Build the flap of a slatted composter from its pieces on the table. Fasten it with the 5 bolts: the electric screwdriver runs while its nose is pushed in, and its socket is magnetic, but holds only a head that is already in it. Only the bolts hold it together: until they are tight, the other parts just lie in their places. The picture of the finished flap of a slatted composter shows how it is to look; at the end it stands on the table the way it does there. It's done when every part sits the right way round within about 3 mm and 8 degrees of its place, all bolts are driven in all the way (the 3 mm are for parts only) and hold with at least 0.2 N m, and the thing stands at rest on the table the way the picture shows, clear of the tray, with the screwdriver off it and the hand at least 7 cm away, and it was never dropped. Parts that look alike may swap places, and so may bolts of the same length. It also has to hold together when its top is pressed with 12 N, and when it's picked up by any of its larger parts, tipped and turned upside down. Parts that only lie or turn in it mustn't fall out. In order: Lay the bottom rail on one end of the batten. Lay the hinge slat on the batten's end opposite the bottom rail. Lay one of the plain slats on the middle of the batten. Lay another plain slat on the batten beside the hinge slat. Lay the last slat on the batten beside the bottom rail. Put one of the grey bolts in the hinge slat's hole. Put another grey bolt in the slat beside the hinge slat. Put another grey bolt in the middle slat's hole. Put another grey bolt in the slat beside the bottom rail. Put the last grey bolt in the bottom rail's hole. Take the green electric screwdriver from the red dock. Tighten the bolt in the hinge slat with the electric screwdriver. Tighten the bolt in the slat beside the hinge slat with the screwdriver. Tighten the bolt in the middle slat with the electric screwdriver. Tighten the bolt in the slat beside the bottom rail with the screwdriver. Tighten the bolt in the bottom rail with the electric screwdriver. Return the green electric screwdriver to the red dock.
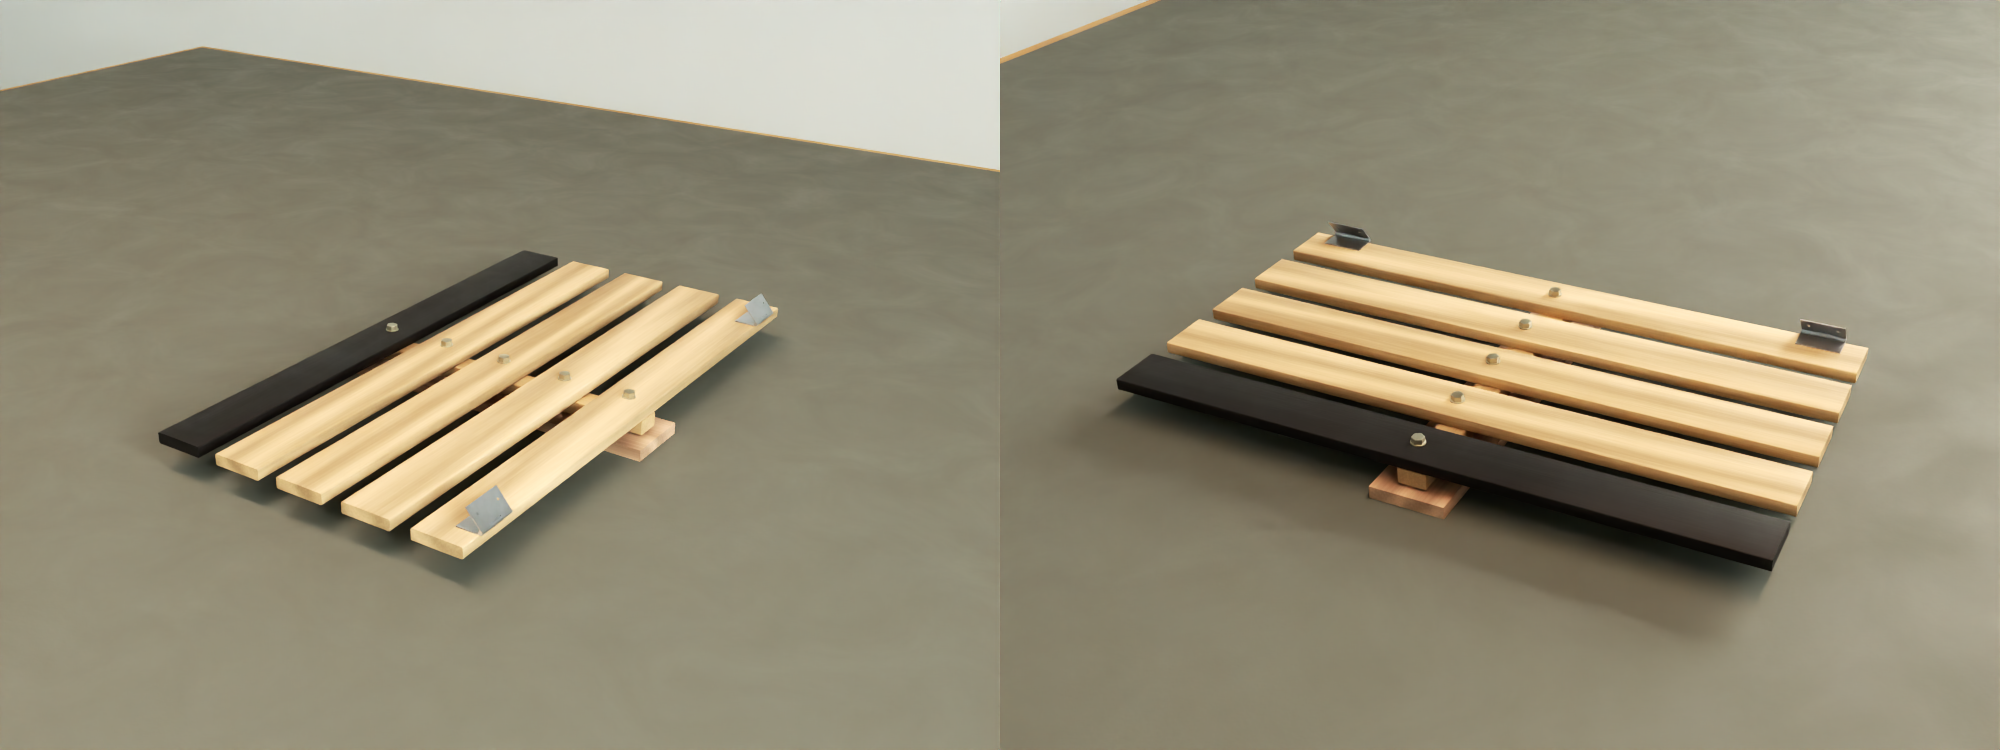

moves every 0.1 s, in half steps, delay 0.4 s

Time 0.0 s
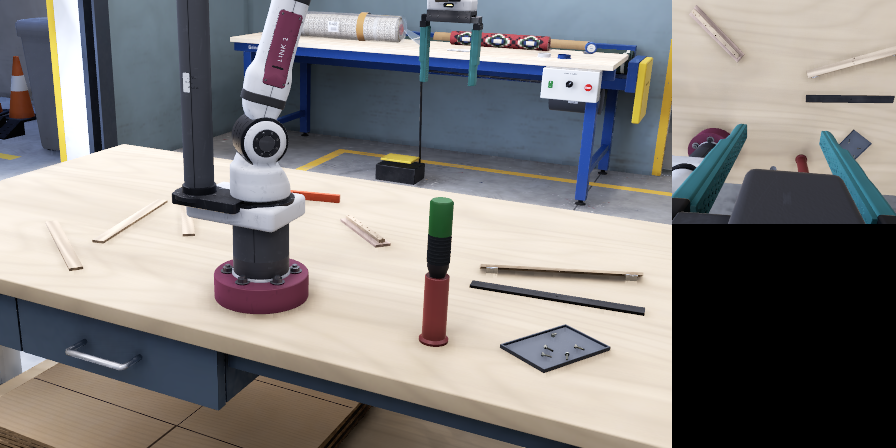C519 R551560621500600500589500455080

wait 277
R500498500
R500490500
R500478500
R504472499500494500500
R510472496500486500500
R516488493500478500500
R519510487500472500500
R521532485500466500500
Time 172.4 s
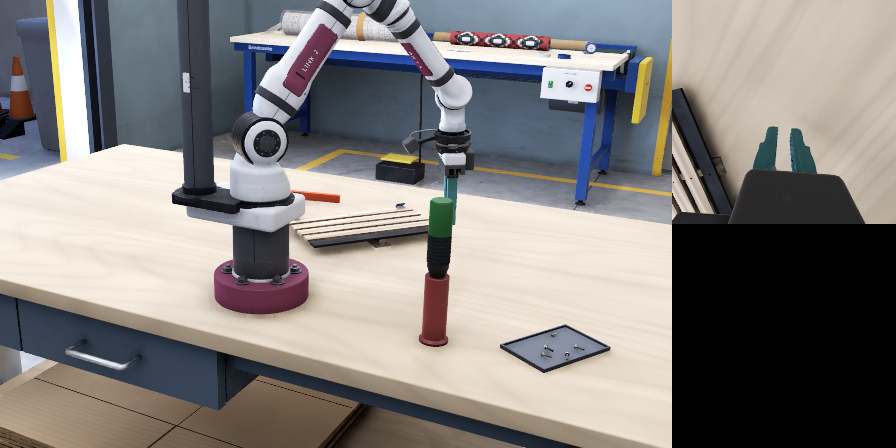C519 R561629624505600506501506400013

R549512393497514494500
R542512392496514493500
R534512391494514494500
R527514390496514496500
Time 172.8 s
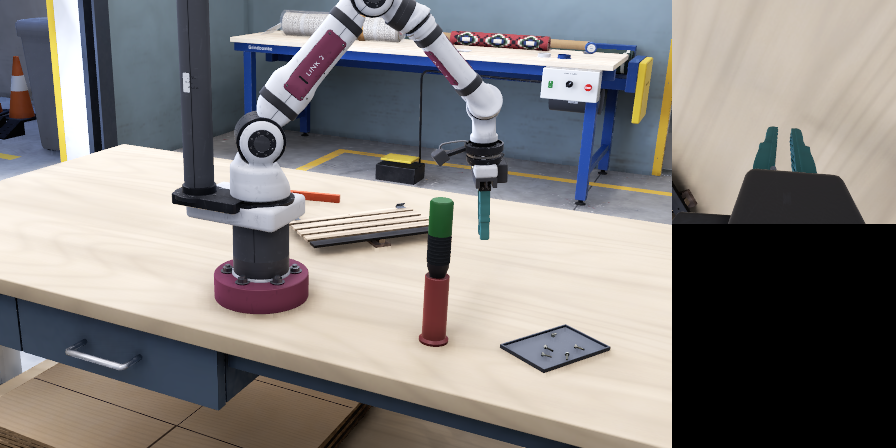C519 R574630605509599505491506401013

R522516386496514496500
R517518383494512494500
R508522383493512496500
R504524384494512497500
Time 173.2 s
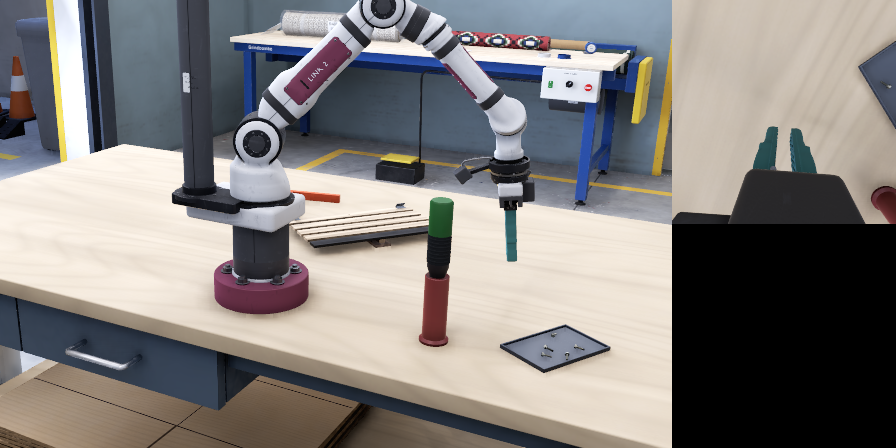C519 R581633583512599503482505402013

R500526388494512497500
R497530388494512497500
R493534395494512497500
R490540409494510497500
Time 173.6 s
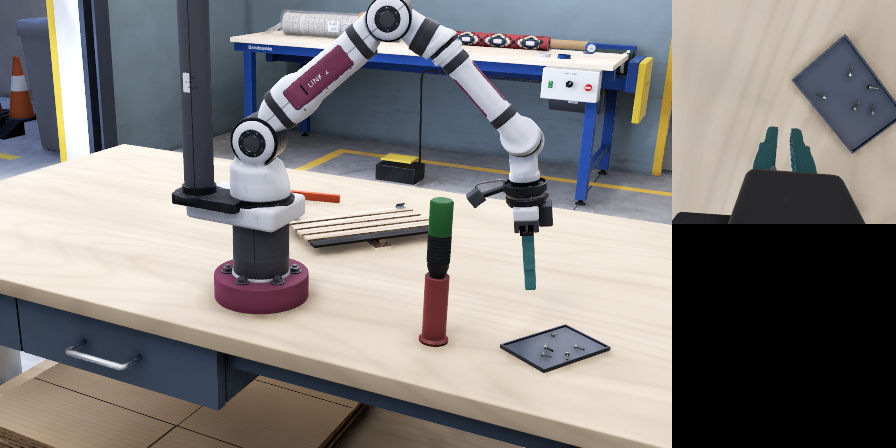C519 R583637559515599499474503404013

R489540435496508499500
R493534462
R496524482497502500500
hold
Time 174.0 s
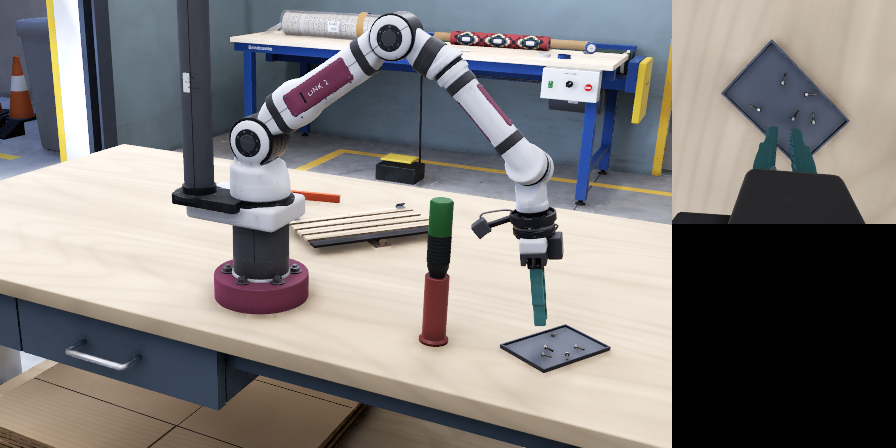C519 R582644538516599496466501406013

hold
hold
hold
hold
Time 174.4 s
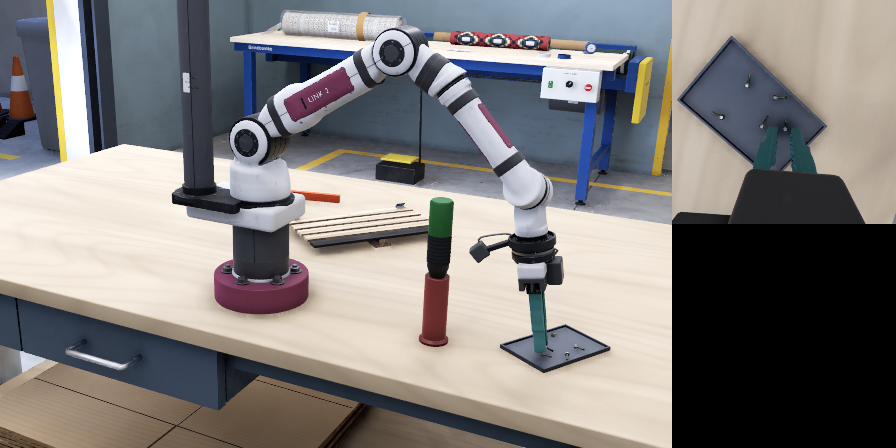C519 R581649533516599494465500406013

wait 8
R500502500500498500500
R500504500500490500500
R501508499500486500500
R501508499500488500500
R500508500
